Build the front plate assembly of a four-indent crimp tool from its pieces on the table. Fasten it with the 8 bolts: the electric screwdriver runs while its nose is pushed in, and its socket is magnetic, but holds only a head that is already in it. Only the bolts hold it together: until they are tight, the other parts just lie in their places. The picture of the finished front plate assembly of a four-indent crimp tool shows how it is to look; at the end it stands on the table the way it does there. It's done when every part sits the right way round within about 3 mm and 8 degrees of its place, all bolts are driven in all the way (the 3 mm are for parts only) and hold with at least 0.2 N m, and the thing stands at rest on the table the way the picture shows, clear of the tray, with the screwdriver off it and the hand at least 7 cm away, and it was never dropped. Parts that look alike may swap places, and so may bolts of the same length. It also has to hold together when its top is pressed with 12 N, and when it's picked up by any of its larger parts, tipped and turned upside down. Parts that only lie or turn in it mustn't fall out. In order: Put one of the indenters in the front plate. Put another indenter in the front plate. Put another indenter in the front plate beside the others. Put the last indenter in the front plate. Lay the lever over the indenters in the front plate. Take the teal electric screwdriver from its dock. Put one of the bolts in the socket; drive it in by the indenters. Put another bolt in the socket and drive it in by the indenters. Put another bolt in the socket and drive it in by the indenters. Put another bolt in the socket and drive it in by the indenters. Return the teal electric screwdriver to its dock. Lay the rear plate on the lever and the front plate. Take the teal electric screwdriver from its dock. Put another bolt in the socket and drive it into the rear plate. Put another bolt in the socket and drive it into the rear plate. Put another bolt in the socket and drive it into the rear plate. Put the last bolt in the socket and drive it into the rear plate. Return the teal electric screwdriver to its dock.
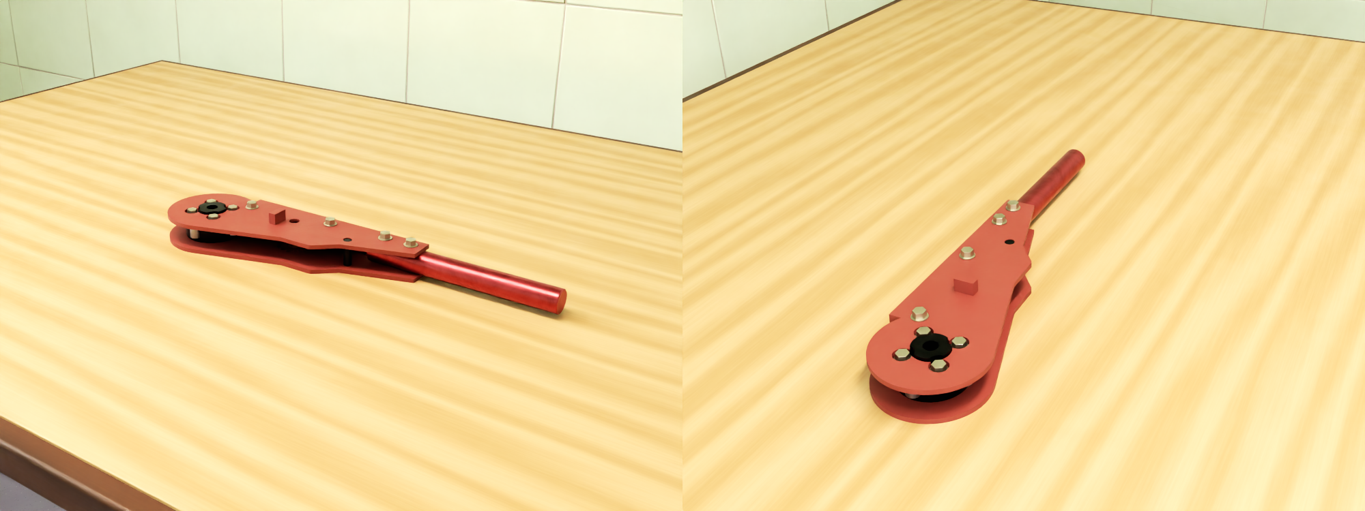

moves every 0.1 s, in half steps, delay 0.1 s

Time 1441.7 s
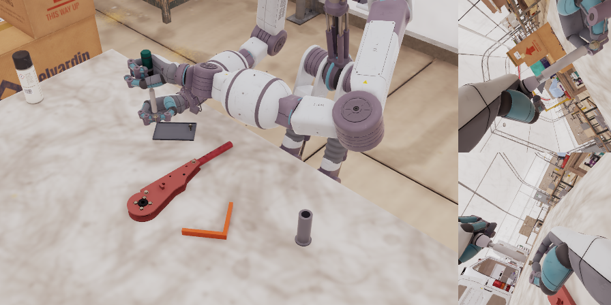C541 R437753581501484401400505498000t524549633i528568635m509555587e535762721 L419706574404498472528505404000t547423628i530448580m507450580e572696501

Lm499500499
hold
Li500493493
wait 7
Lm501499498
hold
Li501493494
hold
hold
Lm500499499
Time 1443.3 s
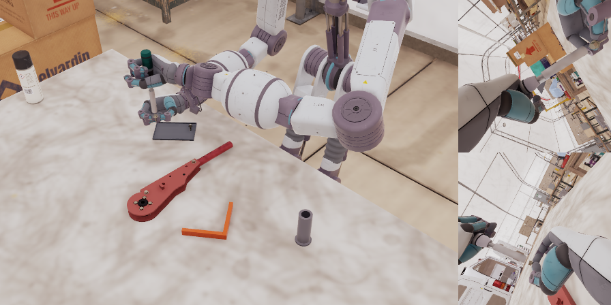C541 R437753581501484401400505498000t524549633i528568635m509555587e535762721 L419706574404498472528505404000t547423628i530448580m508450580e572696501

hold
hold
hold
hold
Lm499500499
hold
Li502493493
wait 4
Li501493494m501499499
hold
Li500493494
hold
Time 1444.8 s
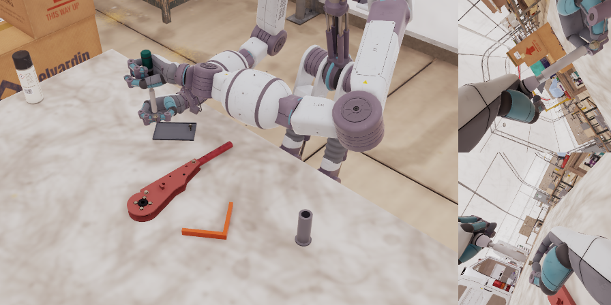C541 R437753581501484401400505498000t524549633i528568635m509555587e535762721 L419706574404498472528505404000t548423628i530448580m508450580e572696501

hold
hold
hold
Lm499499499
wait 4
Li501493493
hold
Rt501504499 Lm501500499
hold
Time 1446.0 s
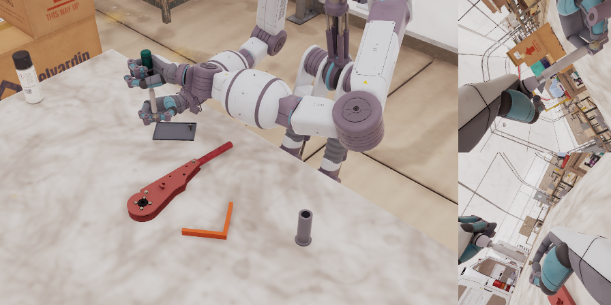C541 R437753581501484401400505498000t524549633i528568635m509555587e535762721 L419706574404498472528505404000t547423628i530448580m507450580e572696501

hold
Ri501495497
Ri501494496
Rt501505498
Ri501493496
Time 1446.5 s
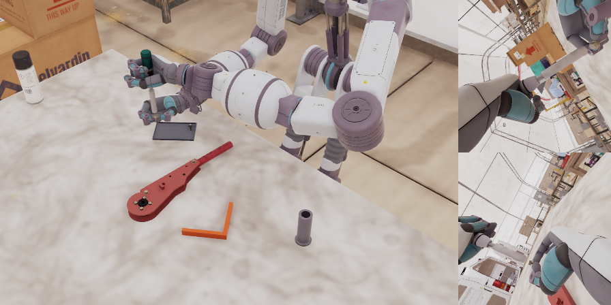C541 R437753581501484401400505498000t525549633i527568635m509555587e535762721 L419706574404498472528505404000t547423628i530448580m508450580e572696501

Rm500500499
Rt501502499i501496497
Rm500500501
Rt500502499 Lm499499499
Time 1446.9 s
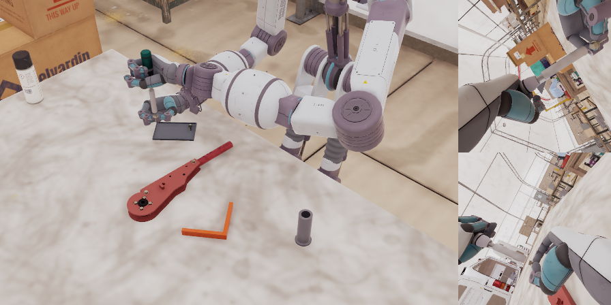C541 R437753581501484401400505498000t525549633i527568635m509555586e535762721 L419706574404498472528505404000t547423628i530448580m508450580e572696501

Rt500503499
Ri501495497
Rt501504499 Li502493493
Rt501505498i501494496m500500499
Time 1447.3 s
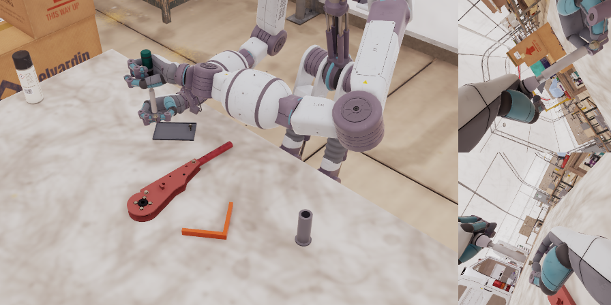C541 R437753581501484401400505498000t525549633i528568635m509555588e535762721 L419706574404498472528505404000t547423628i530448580m507450580e572696501

hold
Rt501506498i502493496
Rt500503499i501496497
Rt500502499m500500501 Li501493494m501500499
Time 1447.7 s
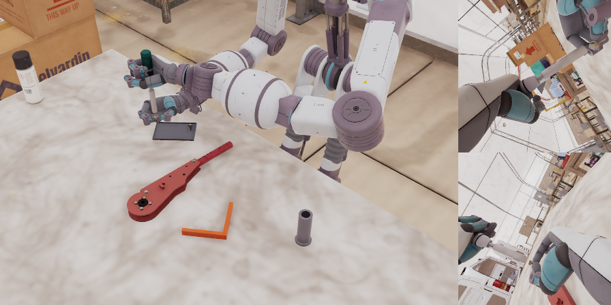C541 R437753581501484401400505498000t525550633i528568635m509555587e535762721 L419706574404498472528505404000t548423628i531448580m507450580e572696501

Rt500503499i500495497
R502502499495500498500 L501500497
R502502499489500493500i501494497 L501502497i500493494m500499499
R501502497486500492500t501504498i501494496m500500499 L502504495
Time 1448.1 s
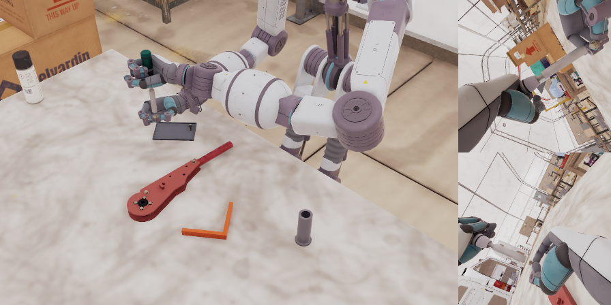C541 R437753581501482402400506498000t524550633i527568635m509555588e535763721 L419706574404498472528505404000t548423628i530448580m508450580e572696501

R501498497487500494500t501505498i501493496
R502498499492500497500t501506497 L500504496
Rt500504499i501495497 L500504500
L500504500
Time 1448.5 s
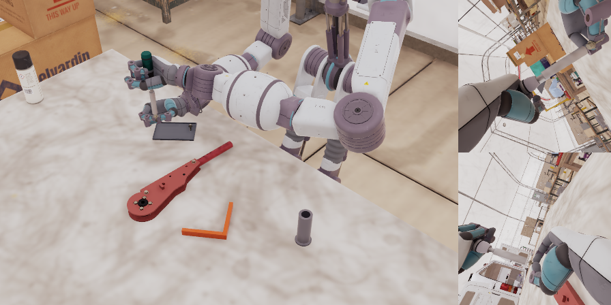C541 R438753580500475403401510497000t525550633i527568635m509555587e539764717 L419707573404498472528505404000t547423628i530448580m508450580e573697501

Li501493493
hold
Rt501504498i501494496 L500500500
hold
Rt501505498i501493496
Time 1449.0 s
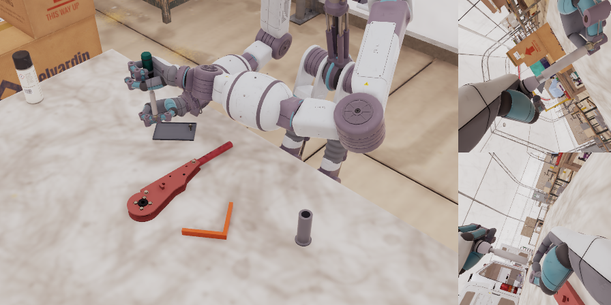C541 R438753580500475403401510497000t524550633i527568635m509555587e539764717 L419708573404498472528505404000t547423628i530448580m508450580e573697501

Rt501504498i502494496
Rt501502499i501496497
R500500500m500500501
Rt500503499i500495497
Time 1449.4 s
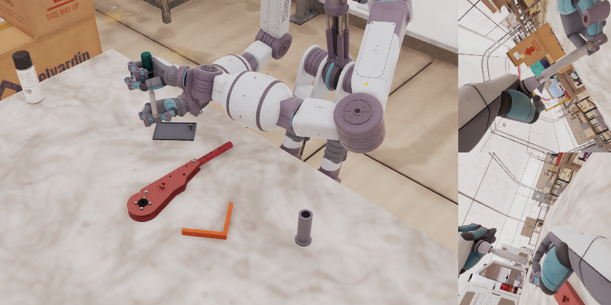C541 R438753580500475403401510497000t525550633i528568635m509555587e539764717 L419708573404498472528505404000t547423628i530448580m508450580e573698501

Ri501495497 Lm499500499
Rt500504498
Ri501494496m500500499
Rt501505498i501493496
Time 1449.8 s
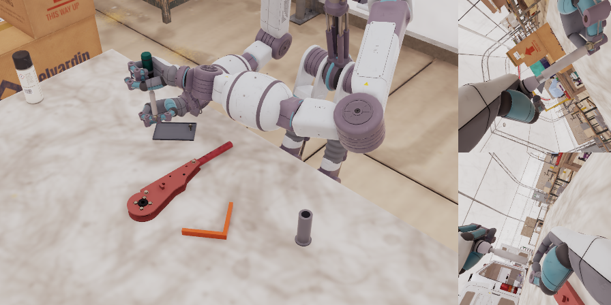C541 R438753580500475403401510497000t525549633i528568635m509555588e539764717 L419708573404498472528505404000t547423628i530448580m507450580e573698501

Lm500499499
hold
hold
Lm501499499
hold
hold
hold
Lm500500499
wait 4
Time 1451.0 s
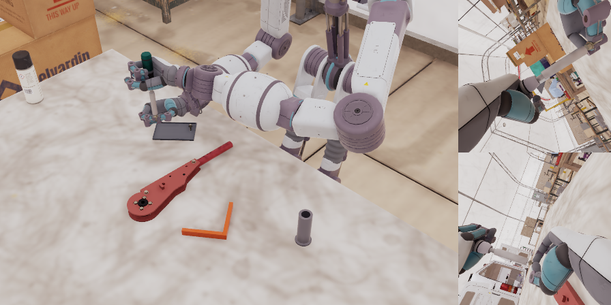C541 R438753580500475403401510497000t525549633i527568635m509555587e539764717 L419708573404498472528505404000t547423628i530448580m508450580e573698501

hold
hold
hold
Li502493494
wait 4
Li500493493
hold
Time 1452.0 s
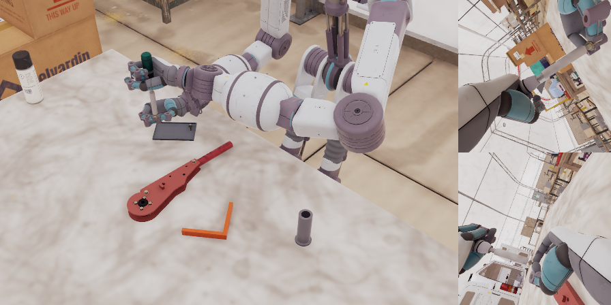C541 R438753580500475403401510497000t525549633i527568635m509555587e539764717 L419708573404498472528505404000t548423628i531448580m508450580e573698501

Lm499499499
hold
hold
hold
hold
Lm501499499
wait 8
Li501493494
hold
hold
hold
hold
hold
Lm499500498
Rt500505498
hold
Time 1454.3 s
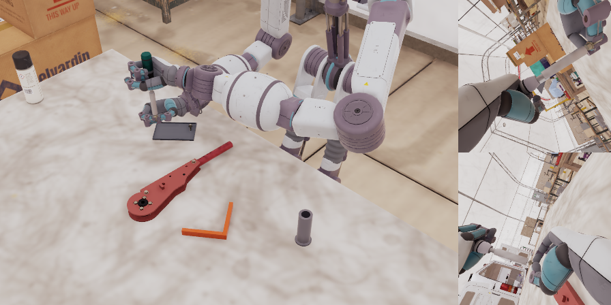C541 R438753580500475403401510497000t525549633i527568635m509555587e539764717 L419708573404498472528505404000t547423628i530448580m508450580e573698501

hold
hold
Lm501499499
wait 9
Lm500499499
Li502493493
hold
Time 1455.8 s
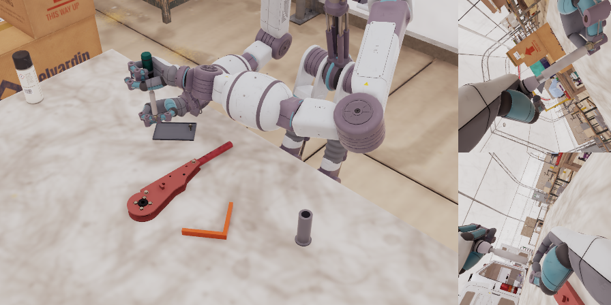C541 R438753580500475403401510497000t524549633i527568635m509555587e539764717 L419708573404498472528505404000t547423628i530448580m508450580e573698501

hold
Li501493493
hold
hold
Lm499500499
Li500493493
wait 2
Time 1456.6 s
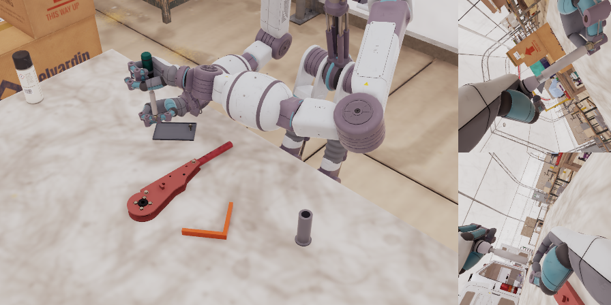C541 R438753580500475403401510497000t524549633i527568635m509555587e539764717 L419708573404498472528505404000t547423628i530448580m507450580e573698501

hold
hold
hold
Lm501499500
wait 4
Lm500499499
hold
hold
hold
Li501493494m500500498
hold
hold
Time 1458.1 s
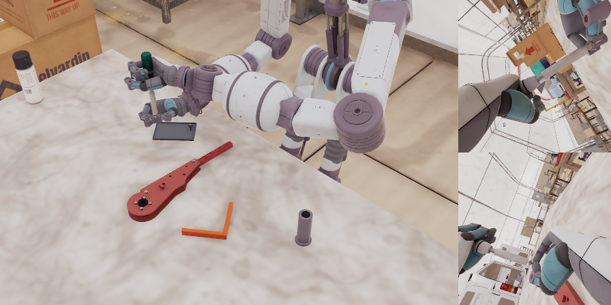C541 R438753580500475403401510497000t524549633i527568635m509555587e539764717 L419708573404498472528505404000t547423628i530448580m508450580e573698501

hold
hold
hold
Li502493493
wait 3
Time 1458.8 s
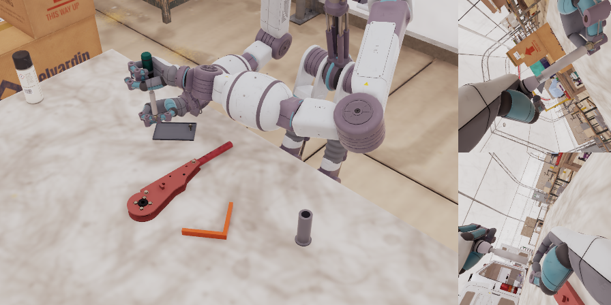C541 R438753580500475403401510497000t524549633i527568635m509555587e539764717 L419708573404498472528505404000t548423628i531448580m508450580e573698501

hold
Li500493494m500499499
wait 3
Lm499499499
hold
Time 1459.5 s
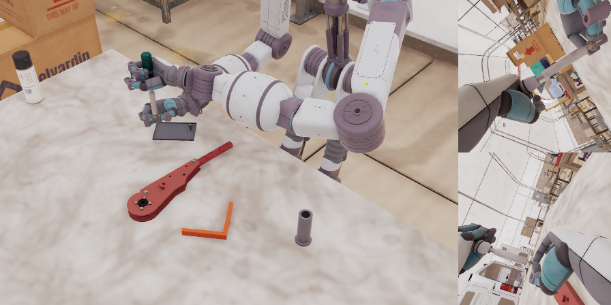C541 R438753580500475403401510497000t524549633i527568635m509555587e539764717 L419708573404498472528505404000t547423628i530448580m507450580e573698501

hold
hold
hold
Li501493493m501500499
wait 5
L500500500
L501502502
L501504502e498498501
L501504502
L500504500
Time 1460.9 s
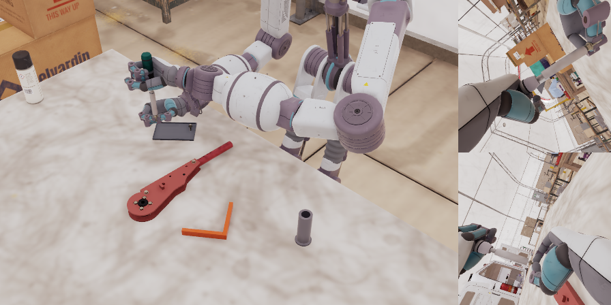C541 R438753580500475403401510497000t524549633i527568635m509555587e539764717 L419708574404498472528505404000t547423628i530448580m508450580e573698501

hold
L500502500
L500502500
L500504500500500500500e500502500
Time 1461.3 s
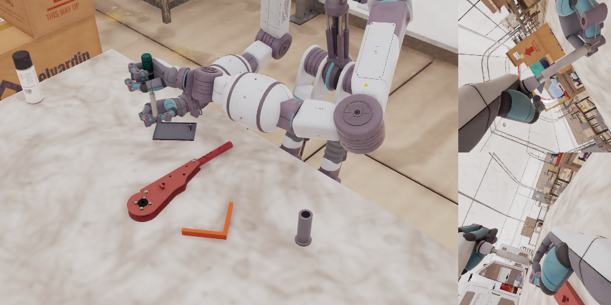C541 R438753580500475403401510497000t524549633i527568635m509555587e539764717 L419709574404498472528505404000t547423628i530448580m508450580e573699502

Rt501505498
Lm499499499
hold
hold
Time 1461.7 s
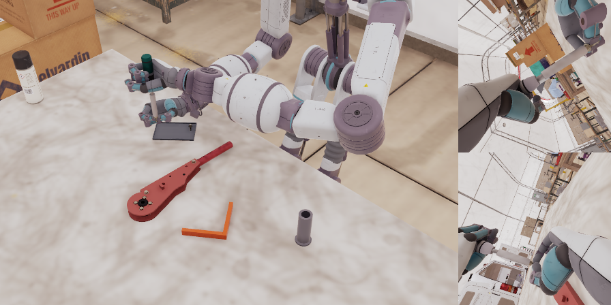C541 R438753580500475403401510497000t524550633i527568635m509555587e539764717 L419709574404498472528505404000t547423628i530448580m507450580e573699502

hold
hold
Lm501499499
hold
hold
hold
Li502493493m500500499
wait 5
Li501493494
hold
Li500493494
hold
Rt502505498
hold
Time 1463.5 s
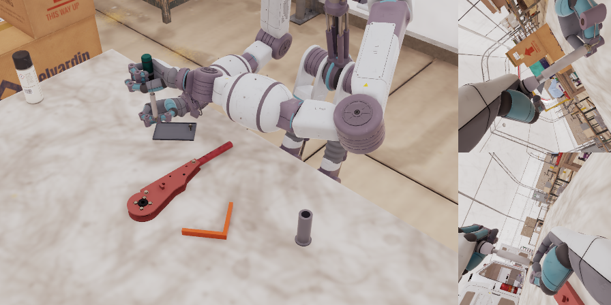C541 R438753580500475403401510497000t524550633i527568635m509555587e539764717 L419709574404498472528505404000t547423628i530448580m508450580e573699502

hold
hold
Li501493493
Lm499499499
hold
hold
hold
hold
Lm501499499
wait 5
Lm500500499
hold
hold
hold
hold
Li502493493m500500498
hold
hold
hold
Lm500499499
hold
Li501493494
L501502502
L500504500i500493494
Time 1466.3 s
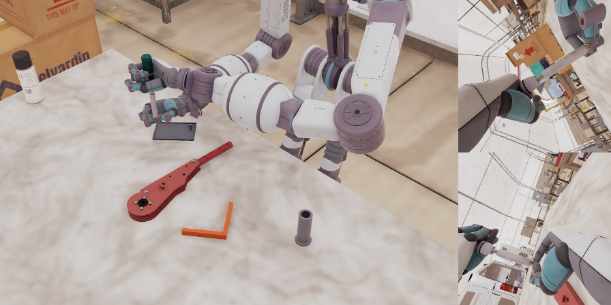C541 R438753581500475403401510497000t524550633i527568635m509555587e539764717 L419709573404498472528505404000t548423628i530448580m508450580e573699502

L500504500
L500504500
Rt502505498
Rm500500499
L500502500499500503500
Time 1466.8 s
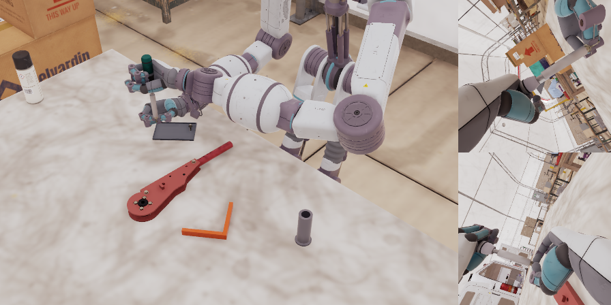C541 R438753581500475403401510497000t524549633i527568635m509555587e539764717 L419710574404498472528506404000t547423628i530448580m508450580e573699502

Ri502493495
L503504501m500499499
hold
Rt502506498i501492495
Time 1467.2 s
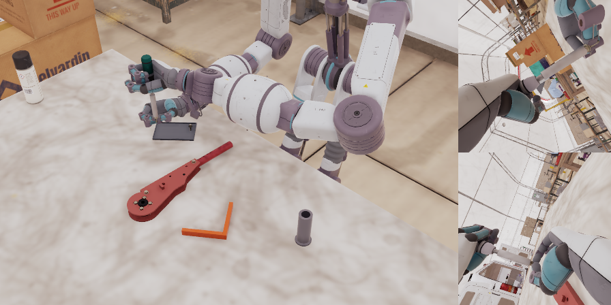C541 R438753581500475403401510497000t525549633i528568635m509555586e539764717 L419710574404498472528506404000t547423628i530448580m508450580e573700502

Rt502506497 L500504500
Rt502507497i502491494
Ri502491494m500500499 Li502493493
Rt502508496i502490494 L503504501
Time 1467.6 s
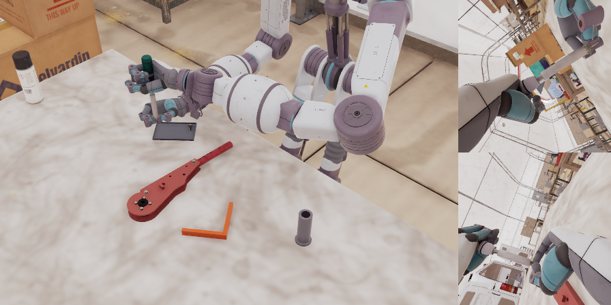C541 R438753581500475403401510497000t525549633i528568635m509555586e540764717 L419711574404498472528506404000t547423628i530448580m508450580e573700502

Rt502509496
Ri502489493m500500499 L500504500
Rt502510495 L500502500
Ri502488492m500500499 L500504500
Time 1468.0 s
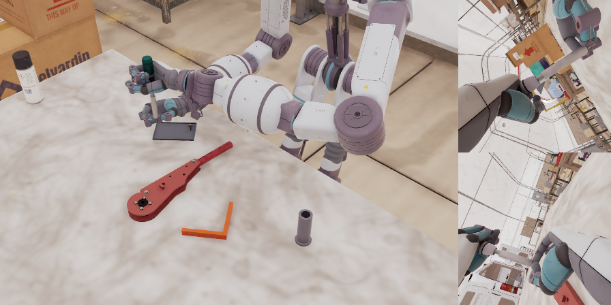C541 R438753581500475403401510497000t525549633i529568635m509555585e540764717 L419711574404498472528505404000t547423628i530448580m508450580e574701502

Rt501511495m500500499 Li501493493
Rt501511494i500487491
Rt502513493i498487492m500500499
Rt502511494i497493497
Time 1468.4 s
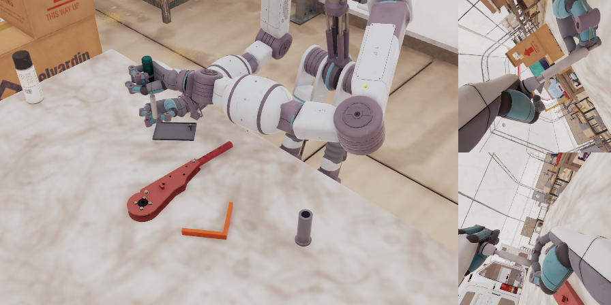C541 R438753581500475403401510497000t524551632i533564632m509555584e539764717 L419711573404498472528505404000t547423628i530448580m508450580e574701502

Ri498492496m500500499 Lm499500500
Rt503512494i501490495
hold
Rt504513493i502489494m500500499 L500500500m500500499
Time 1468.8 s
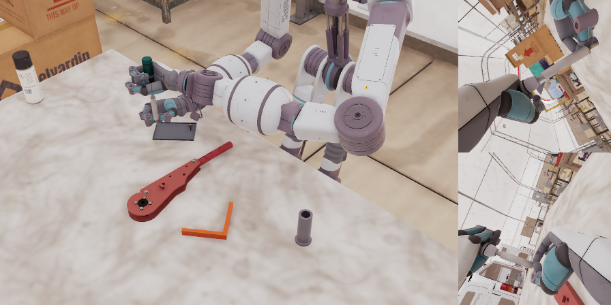C541 R438753581500475403401510497000t522551632i528565634m509555583e539764717 L419712573404497473527504404000t547423628i530448580m507450581e574701502

Rt504514492i502488493
Ri502488493 Li501493493m501500499
Rt504514492i499488493m500500499
Ri500487493
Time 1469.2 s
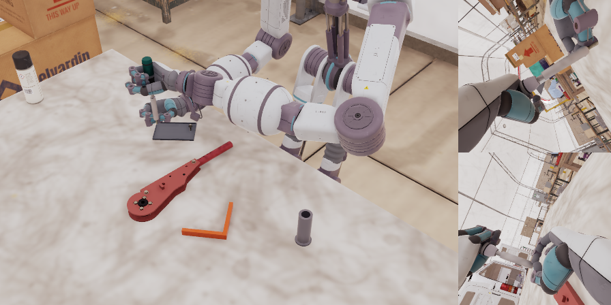C541 R438753581500475403401510497000t522552632i529564634m509555582e539764717 L419712573404497473527504404000t547423628i530448580m507450581e574702503

Rt505515492i502486492m500501499
Rt505516491i502486491m500501499 Lm500500498
Ri502485491
Rt506517490m500500499
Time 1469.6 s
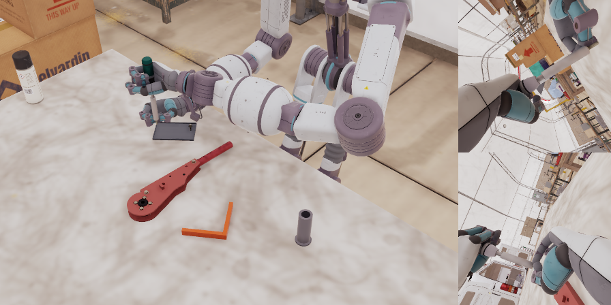C541 R438753581500475403401510497000t521552632i528565634m509555581e539764717 L419712573404497473527504404000t547423628i530448580m508450580e574702503

Ri503484490
Rt506518490i503484490m500500499
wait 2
Rt506517490i503485490 Li501492494
Rt506516491i503485491
Rt506516490
hold
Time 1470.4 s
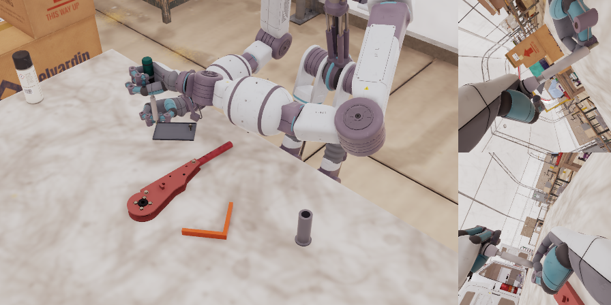C541 R438753581500475403401510497000t521552632i528565634m509556579e539764717 L419712573404496473527504404000t547423628i530448580m508450580e574702503

hold
hold
hold
hold
hold
hold
hold
hold
Lm500500499
hold
Li501493493
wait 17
Li502493494
hold
hold
hold
hold
hold
hold
hold
Li501493494m500501500
hold
hold
Lm500500499
hold
hold
Li500492494
hold
Lm500499499
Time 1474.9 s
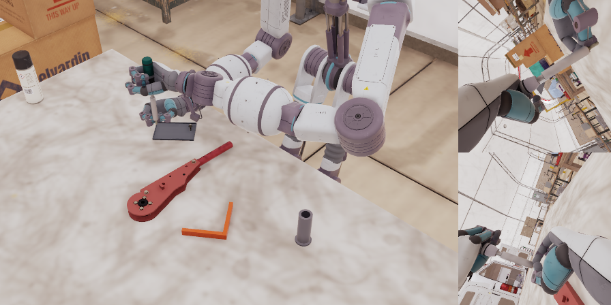C541 R438753581500475403401510497000t521552632i528565634m509556579e539764717 L419712573404496473527504404000t547423628i529448580m508450580e574702503

hold
hold
Li502493493
hold
Lm500500498
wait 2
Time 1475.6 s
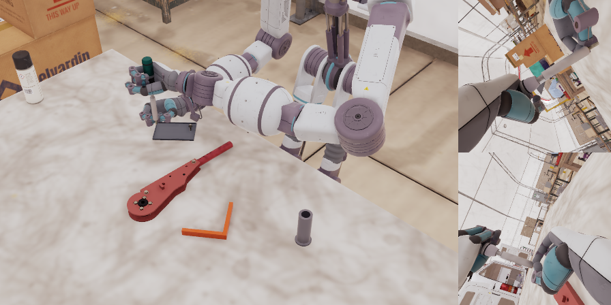C541 R438753581500475403401510497000t521552632i528565634m509556579e539764717 L419712573404496473527504404000t547423628i530448580m508450580e574702503

hold
hold
hold
hold
hold
hold
Lm500500499
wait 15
Rt506516491i503486491m500500501
Rt505509494i502492494m500499504 L501498502
Rt504496499i500504499m500498509 L501496502m501500500
Rt502488502i498512501m499499511
Rt502488502m499500509
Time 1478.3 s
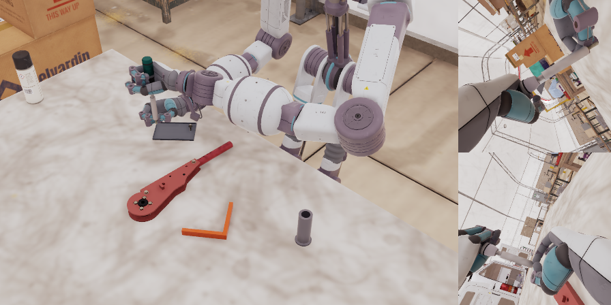C541 R438753581500475403401510497000t523550632i529566633m509554586e539764717 L419711574404496473527504404000t547423628i530448580m508450580e574702503

Rt501491501i498509502 Lm500500499
hold
Lm499499499
hold
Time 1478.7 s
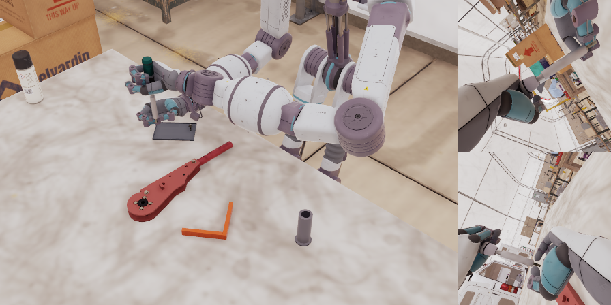C541 R438753580500475403401510497006t524539633i526577635m508554593e539764717 L419711574404496472528505404000t547423628i530448580m508450580e574702503

hold
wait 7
Li500493493
hold
hold
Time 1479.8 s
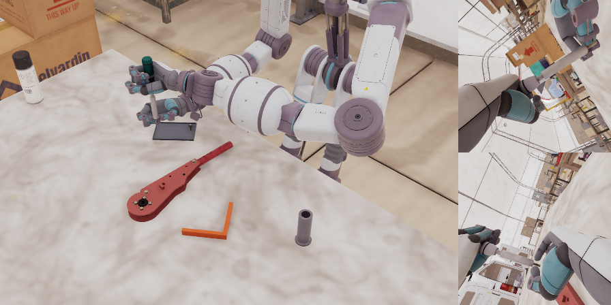C541 R438753580500475403401510497006t524539633i526577635m508554593e539764717 L419711574404496472528505404000t547423628i530448580m508450580e574702503

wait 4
Lm500500498
Li501493493
hold
hold
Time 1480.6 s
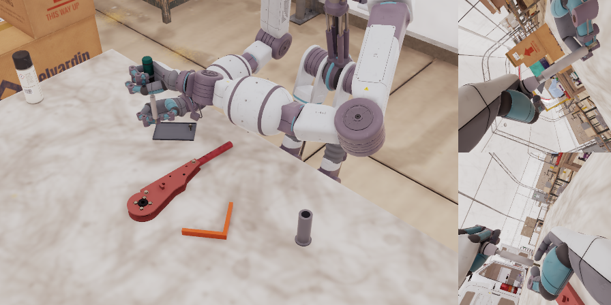C541 R438753580500475403401510497006t524539633i526577635m508554593e539764717 L419711574404496472528505404000t547423628i530448580m508450580e574702503

Lm500499499
Li502493493
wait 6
Li500493494
hold
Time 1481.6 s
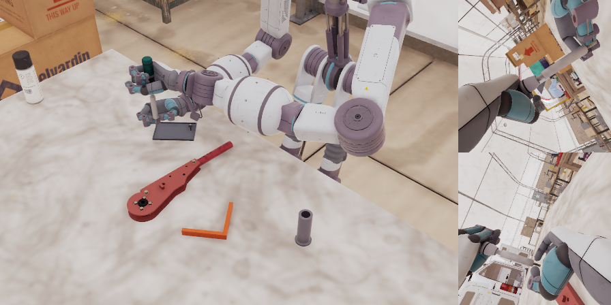C541 R438753580500475403401510497006t524539633i526577635m508554593e539764717 L419711574404496472528505404000t547423628i530448580m508450580e574702503

hold
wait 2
Lm500499500
Li501493493
hold
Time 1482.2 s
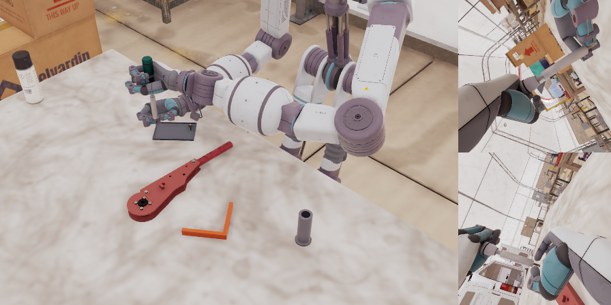C541 R438753580500475403401510497006t524539633i526577635m508554593e539764717 L419711574404496472528505404000t547423628i530448580m508450580e574702503

hold
Lm500500499
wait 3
R499502503 L500496500
R499504513 L500486500
R499508526502500499500 L504478499
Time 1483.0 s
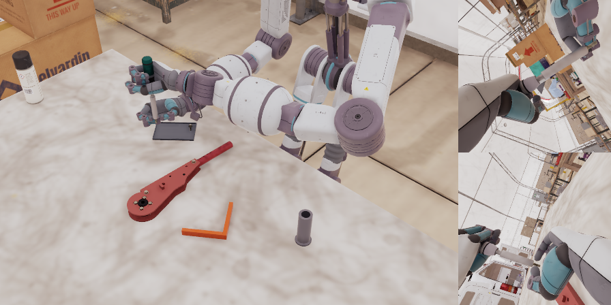C541 R437753581500475403401510497006t524539633i526577635m508554593e539764718 L419711574404496472528505404000t547423628i530448580m508450580e574702503

R503510542509500501500 L517488494m500500498
R508514550518498502500 L533512485e537506490
R514514548527498503500 L547544471
R517514539535498502500 L553566465i502493493
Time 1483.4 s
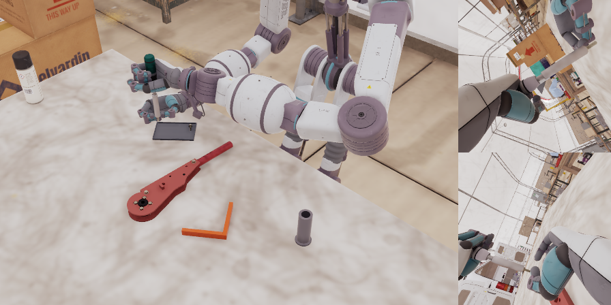C541 R438756589501484401400510497006t524539633i526577635m508554593e536758731 L423711571404497472528505404000t547423628i530448580m508450580e581703501

R517514534539498502500 L558582461501500497500e596596532
R515510533537498503500e416434600 L557580463m500499499e599602546
R515510528535498502500 L550570473e589602560
R513510527531498503500 L540564481500500500500
